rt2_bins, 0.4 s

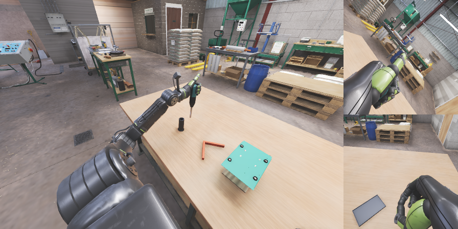R 441 -403 1026, 10 57 -82, 98 -18 0, 0, tips 18 40 106, 20 50 107, 7 44 67, -10 42 59, -22 41 54. L 594 426 1113, 79 -61 -7, -61 -79 -2, 0, tips 65 -96 79, 23 -33 66, 5 -31 69, -11 -30 68, -28 -45 78. Base. Head 52 37. Camera 76 68 1384, 50 63 -60, 78 -62 0

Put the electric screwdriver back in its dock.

0 128 129 128 128 128 128 255 128 128 128 128 128 128 128 128 128 128 128 128 128 128 128 121 174 108 128 128 128 255 128 128 128 128 128 128 128 128 128 128 128 127 128 128 128 128 128 128 128 128
